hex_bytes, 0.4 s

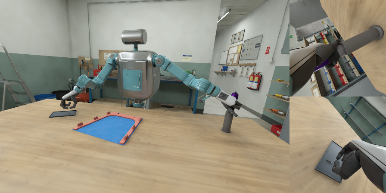R -503 321 849, 1 100 -9, -96 -1 -26, 0, tips 18 37 106, 19 57 108, 7 43 74. L 533 210 712, 85 44 31, -31 -7 95, 0, tips 64 -96 80, 21 -42 87, 5 -36 75. Base. Camera 353, 1 24 97, 100 -4 0

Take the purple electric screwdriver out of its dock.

800800800800800800FFF8008008008008008008008008006B082575F800800800FFF8008008007FF80F7F380280E7F2800800800
